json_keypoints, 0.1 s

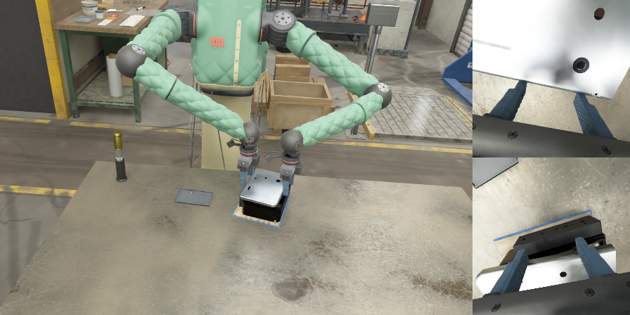R 624 132 108, -4 2 -100, -94 32 5, 70. L 679 300 113, -2 6 -100, -95 32 4, 70. Base. Camera 2036 102 1041, -86 -1 -51, -4 100 5
{"right": {"points": [629.3, 129.9, 228.0, 666.6, 117.8, 106.1, 581.9, 146.8, 110.2]}, "left": {"points": [681.2, 293.6, 233.2, 636.5, 314.8, 115.0, 721.2, 285.7, 111.8]}, "base": [0.0, 0.0, 0.000]}

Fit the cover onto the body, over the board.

{"right": {"points": [625.4, 143.1, 230.0, 666.2, 132.5, 109.0, 580.3, 158.2, 111.0]}, "left": {"points": [667.9, 298.1, 231.4, 623.3, 312.9, 112.2, 709.1, 287.1, 110.6]}}
